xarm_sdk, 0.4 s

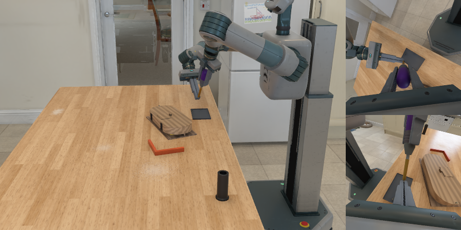R 445 -139 853, -18 72 -67, 97 25 1, 2. L 423 -63 964, 13 -48 -87, -57 68 -46, 34. Base. Camera 646 1947 1562, -3 -93 -36, -100 4 -1
right.set_servo_cartesian([445.0, -139.0, 853.1, 179.5, -47.9, 105.1])
right.set_gripper_position(13)
left.set_servo_cartesian([423.3, -63.4, 964.3, -151.9, -10.8, -145.6])
left.set_gripper_position(229)
base.move(0.0, 0.0, 0.0)

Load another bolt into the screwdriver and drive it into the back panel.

right.set_servo_cartesian([445.0, -139.1, 853.1, 179.5, -47.9, 105.1])
right.set_gripper_position(21)
left.set_servo_cartesian([423.7, -67.4, 966.1, -151.9, -10.8, -145.6])
left.set_gripper_position(162)
base.move(-0.2, -0.1, 0.0)
